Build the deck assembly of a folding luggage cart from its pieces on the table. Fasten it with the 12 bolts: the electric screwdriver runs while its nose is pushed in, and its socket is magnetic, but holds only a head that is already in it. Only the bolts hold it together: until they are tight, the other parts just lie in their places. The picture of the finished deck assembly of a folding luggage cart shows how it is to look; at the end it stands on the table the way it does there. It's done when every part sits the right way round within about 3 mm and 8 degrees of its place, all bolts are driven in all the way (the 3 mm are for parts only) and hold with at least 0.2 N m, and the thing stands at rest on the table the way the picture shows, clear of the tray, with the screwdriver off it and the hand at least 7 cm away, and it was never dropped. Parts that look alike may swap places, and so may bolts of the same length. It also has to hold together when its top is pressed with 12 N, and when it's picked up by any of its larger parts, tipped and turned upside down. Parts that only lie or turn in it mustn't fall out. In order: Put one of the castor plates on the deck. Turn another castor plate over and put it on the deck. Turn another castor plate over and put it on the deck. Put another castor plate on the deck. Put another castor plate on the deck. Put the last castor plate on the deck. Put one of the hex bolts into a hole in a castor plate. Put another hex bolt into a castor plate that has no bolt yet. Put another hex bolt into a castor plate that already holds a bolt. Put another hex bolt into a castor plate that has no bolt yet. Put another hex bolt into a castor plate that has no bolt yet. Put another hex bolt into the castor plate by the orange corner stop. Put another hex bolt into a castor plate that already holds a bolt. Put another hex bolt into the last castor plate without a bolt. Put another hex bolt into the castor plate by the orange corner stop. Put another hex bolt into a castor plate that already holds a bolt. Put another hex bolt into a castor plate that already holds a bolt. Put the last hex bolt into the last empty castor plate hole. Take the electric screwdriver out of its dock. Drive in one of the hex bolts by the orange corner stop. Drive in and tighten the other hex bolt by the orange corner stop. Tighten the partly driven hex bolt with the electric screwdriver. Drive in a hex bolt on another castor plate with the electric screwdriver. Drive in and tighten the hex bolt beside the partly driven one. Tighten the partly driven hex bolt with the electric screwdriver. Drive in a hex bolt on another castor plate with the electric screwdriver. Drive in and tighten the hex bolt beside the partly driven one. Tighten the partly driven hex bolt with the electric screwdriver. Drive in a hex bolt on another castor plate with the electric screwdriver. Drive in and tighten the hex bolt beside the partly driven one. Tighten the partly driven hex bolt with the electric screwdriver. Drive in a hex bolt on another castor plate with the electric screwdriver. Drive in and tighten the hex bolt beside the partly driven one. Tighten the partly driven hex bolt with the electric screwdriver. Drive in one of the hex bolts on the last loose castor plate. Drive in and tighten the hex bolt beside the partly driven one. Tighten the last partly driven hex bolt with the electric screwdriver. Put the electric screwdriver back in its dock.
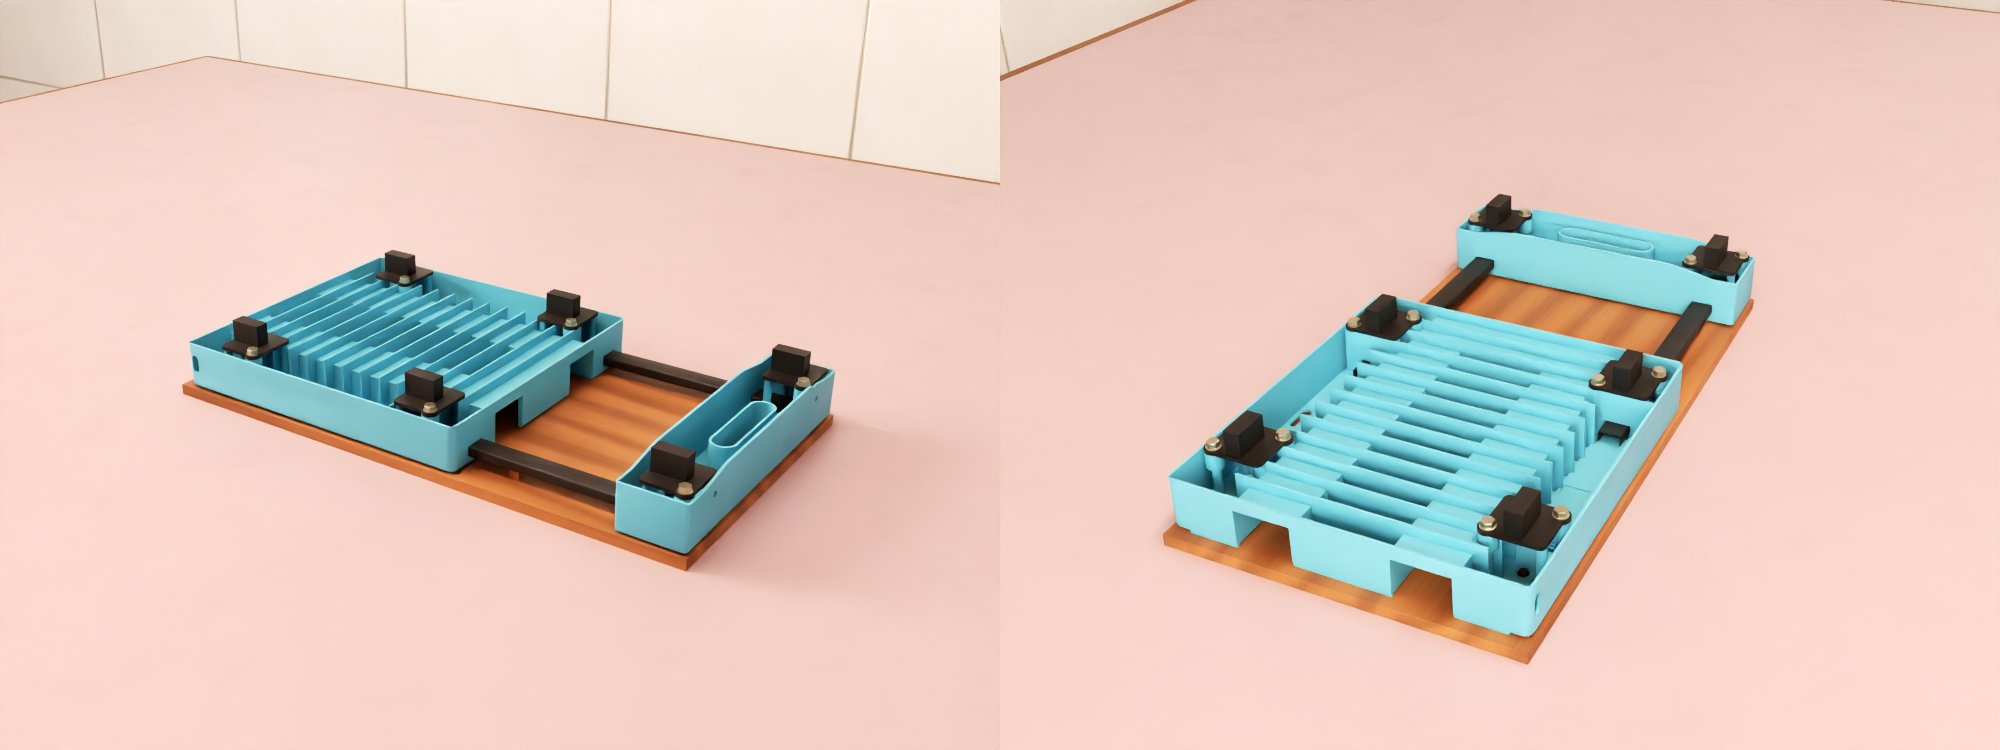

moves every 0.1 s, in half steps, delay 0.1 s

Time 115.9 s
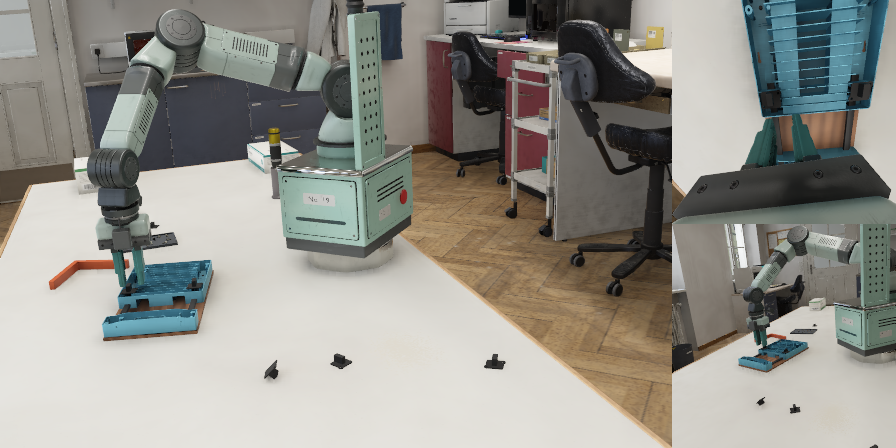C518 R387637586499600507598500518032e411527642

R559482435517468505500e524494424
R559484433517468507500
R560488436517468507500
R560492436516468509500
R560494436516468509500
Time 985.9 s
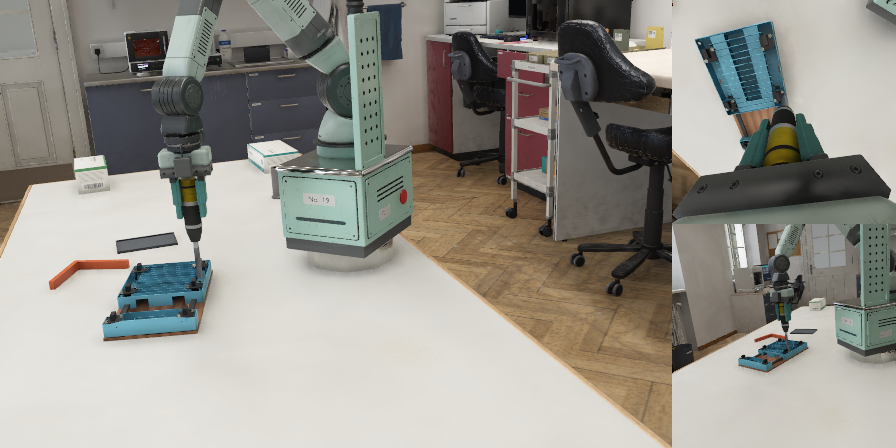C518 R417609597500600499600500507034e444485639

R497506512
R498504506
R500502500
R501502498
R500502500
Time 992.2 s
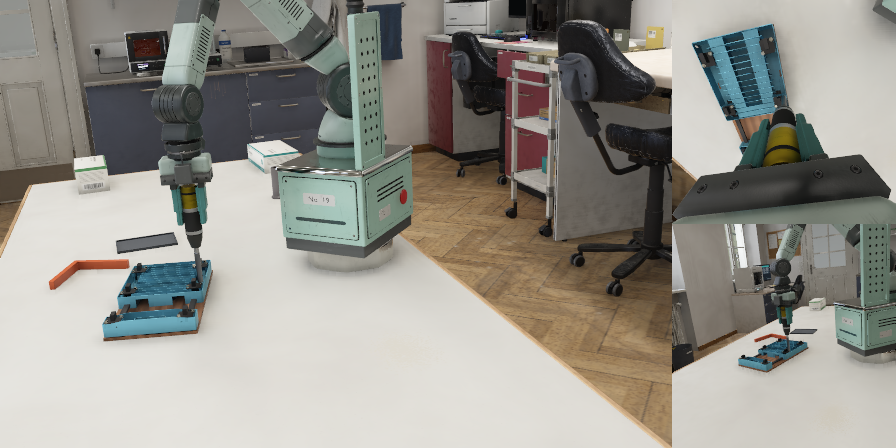C518 R417612599500600499600500507034e442487639

hold
hold
hold
hold
hold
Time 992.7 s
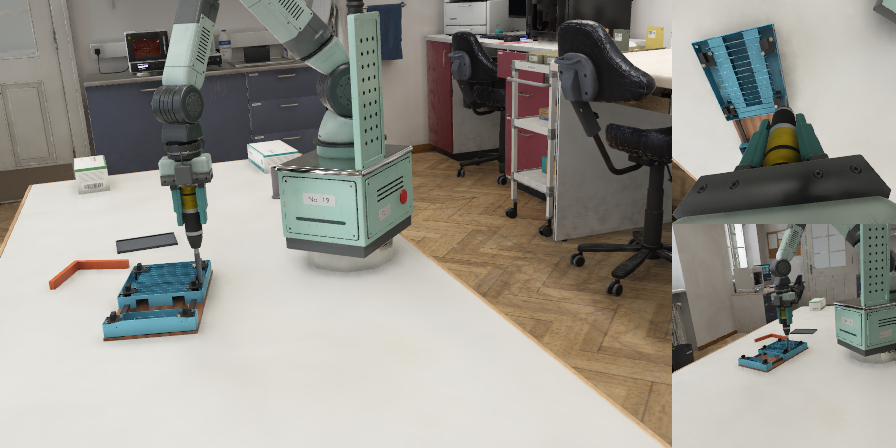C518 R417613599500600499600500507034e441487639

hold
R500506500
hold
hold
hold
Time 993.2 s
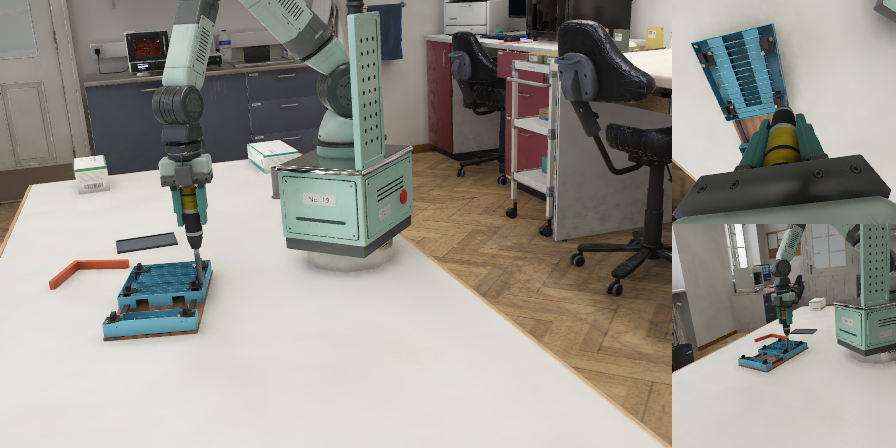C518 R417613599500600499600500507034e441487639

hold
hold
hold
hold
hold
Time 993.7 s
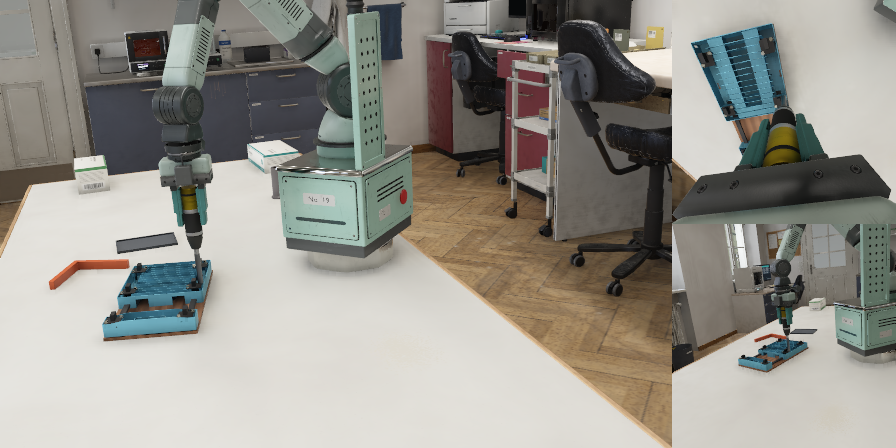C518 R417613599500600499600500507034e441487639

R500506500
hold
hold
hold
hold
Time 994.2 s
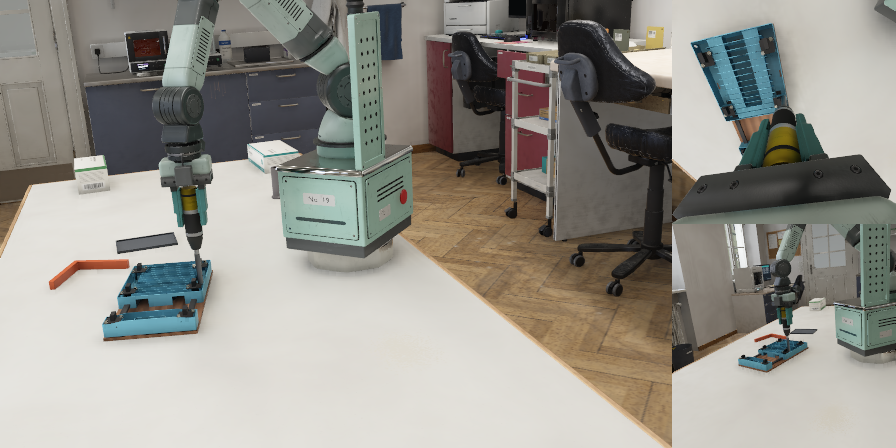C518 R417613599500600499600500507034e441487639

hold
hold
hold
R500506500
hold
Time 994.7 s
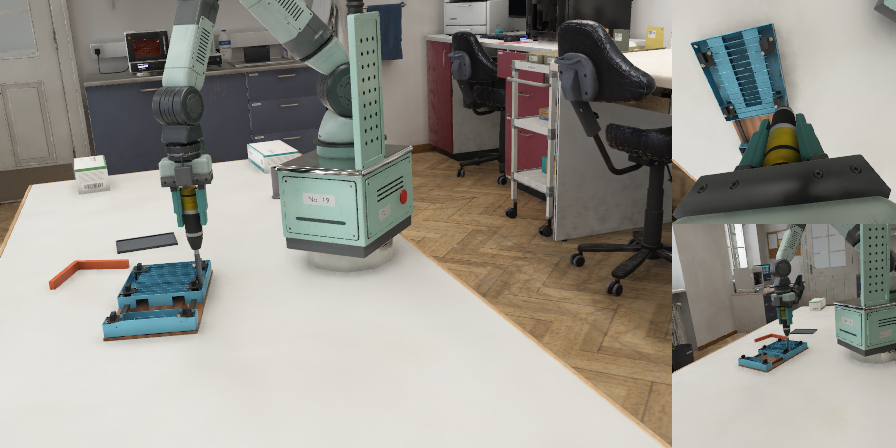C518 R417613599500600499600500507034e441487639

hold
hold
hold
hold
hold
hold
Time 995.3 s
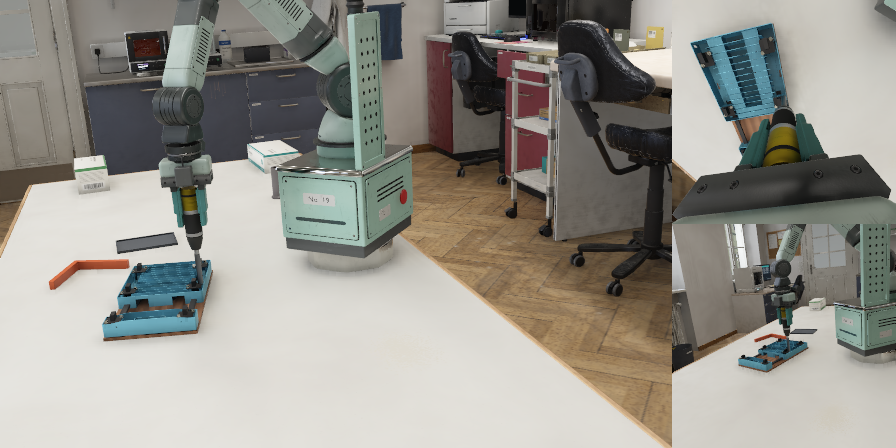C518 R417613599500600499600500507034e441487639

hold
R500502500
R500500500
R500498500
R500498500
hold
R500500500
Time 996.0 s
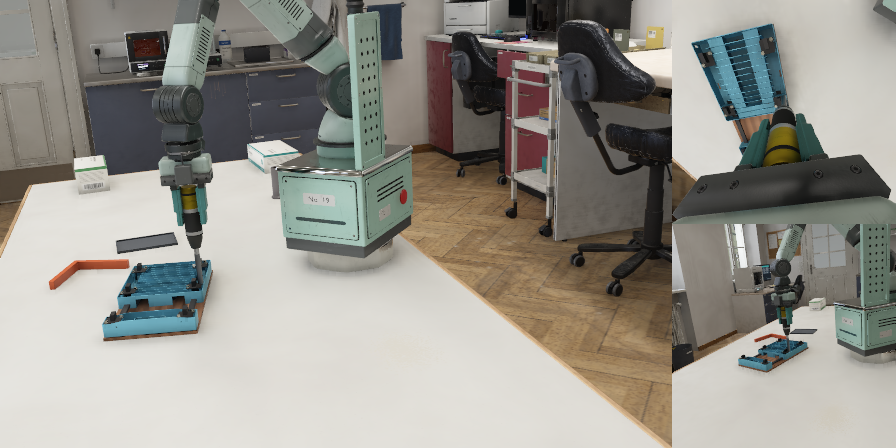C518 R417613599500600499600500507034e441487639

hold
hold
hold
hold
hold
hold
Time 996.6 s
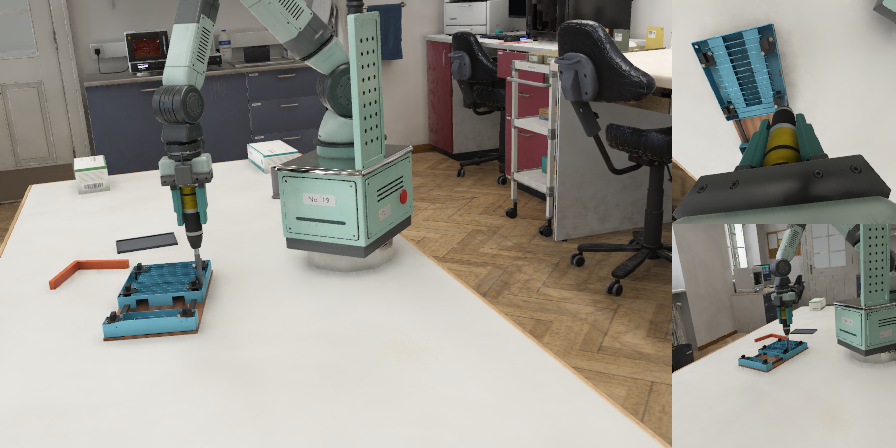C518 R417613599500600499600500507034e441487639

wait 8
R501500498
R503500497501500503500
R509500495504500506500
R515502491507500509500
R518502488510500513500
R519502486509500515500
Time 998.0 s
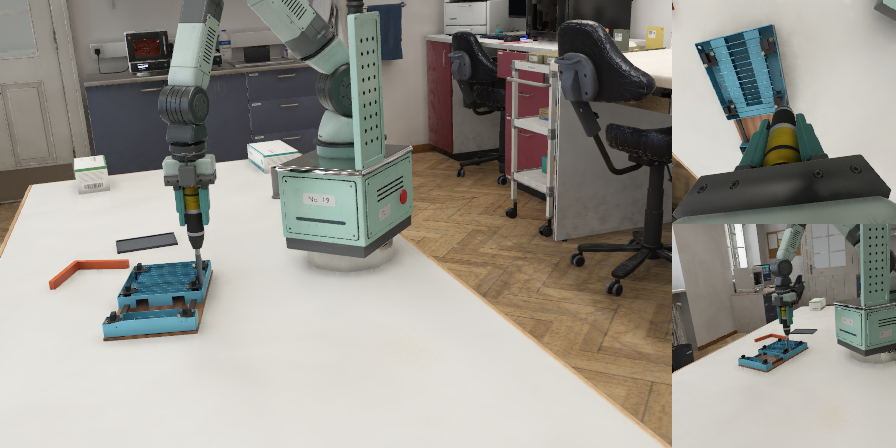C518 R418613598495600502600504507034e445486634

R520504487509500515500
R520504487509500515500
R521506485511500515500
R519506484512500513500
R519508486510500513500
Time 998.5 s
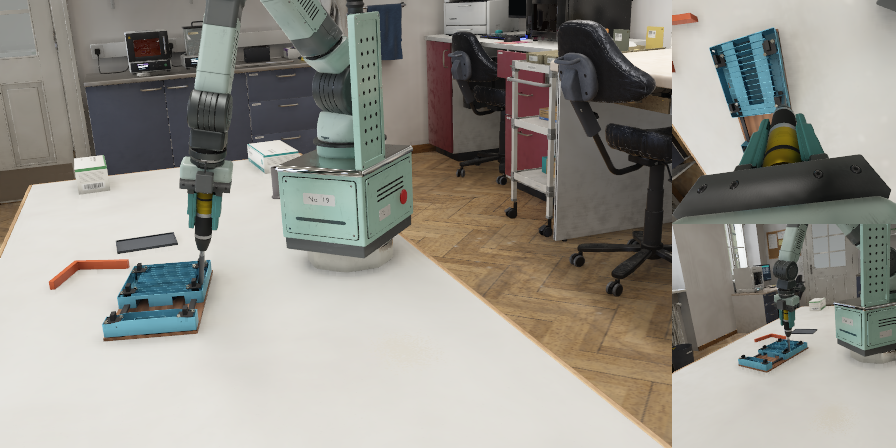C518 R423614594480597513598519508034e456485620

R519508486509500515500
R520510487509500515500
R518508488509500515500
R518508488509500515500
R518504488510500513500
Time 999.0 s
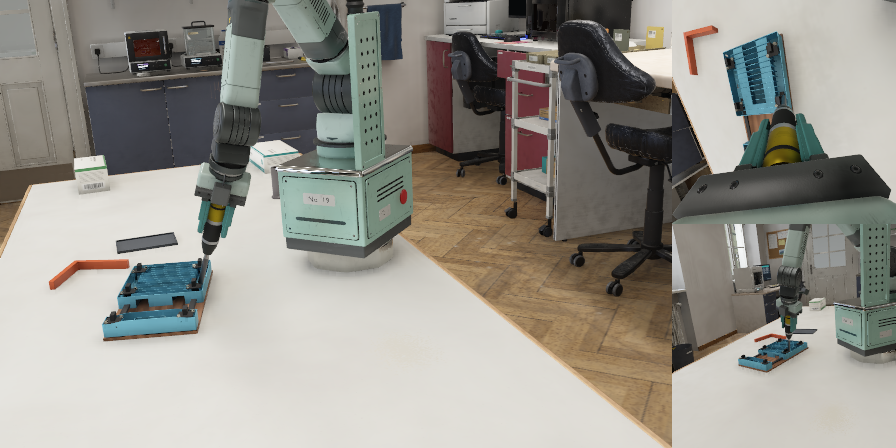C518 R428615591466591524594533510034e465488607

R500498500500500500500
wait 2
R501498498500500500500
hold
R500498500
hold
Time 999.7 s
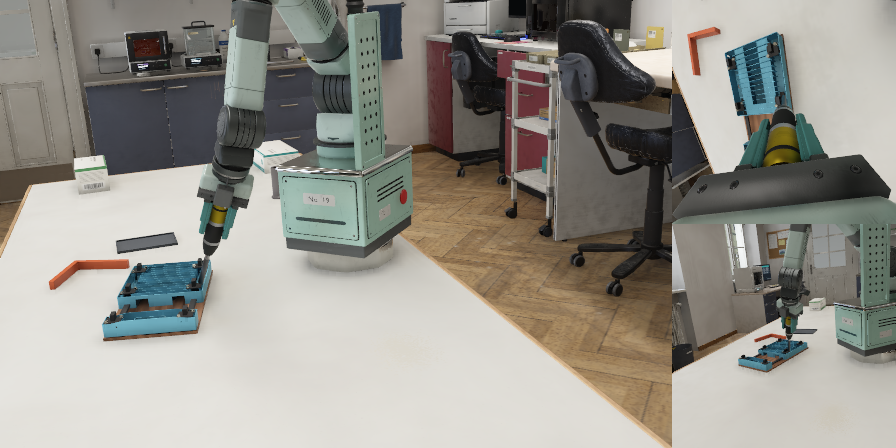C518 R428616591465590524594534510034e465488606

hold
R497496501499500497500
R495494502496500494500
R494496504496500494500
hold
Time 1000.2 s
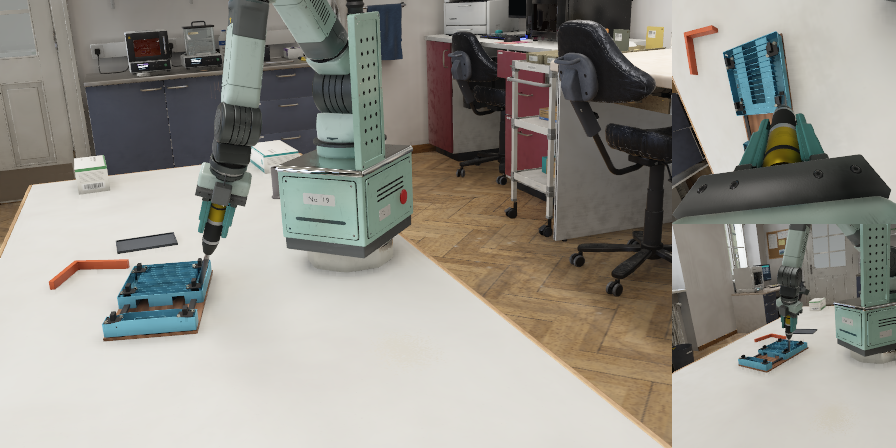C518 R427615591467592523595531510034e464487608

R500498500
hold
hold
hold
hold
hold
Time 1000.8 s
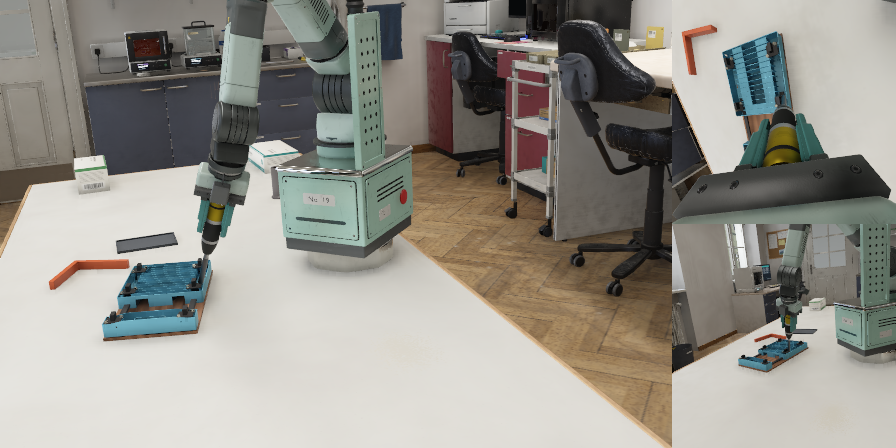C518 R427615592468592522595531510034e464487609

hold
hold
hold
hold
hold
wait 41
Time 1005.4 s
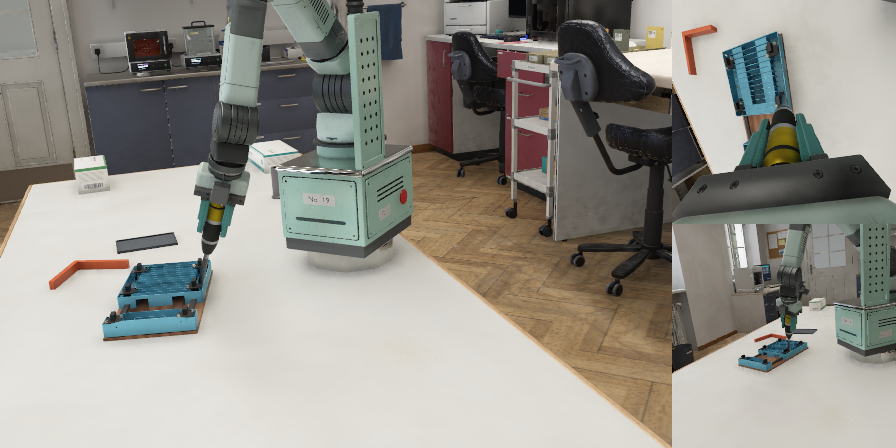C518 R427615592468592522595531510034e464487609

hold
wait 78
R499498497
R500500496503500499500
R497502490507500499500
R495502485512502498500
